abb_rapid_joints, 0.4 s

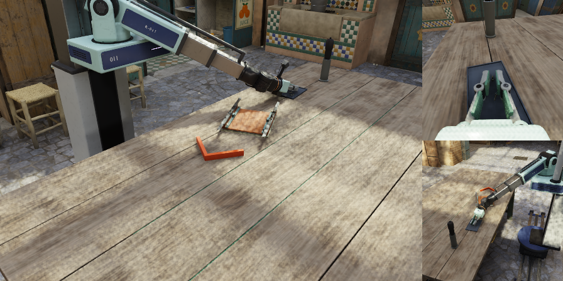R joints -43 63 111 111 92 -37 71, 527 621 24, 13 93 -34, 99 -14 0, 12. Torso joints 680. Base. Camera 1292 -750 610, -60 63 -50, 73 68 0
MoveAbsJ [-42.7,63.1,111.0,111.0,92.2,-36.5,71.1], vmax, fine, tool0;
g_MoveTo 12.4;
Set_torso [680.0];
Set_base [0.0,0.0,0.0];

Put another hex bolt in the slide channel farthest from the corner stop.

MoveAbsJ [-42.8,62.7,111.6,111.6,93.2,-36.0,70.2], vmax, fine, tool0;
Set_base [0.0,-0.1,0.0];
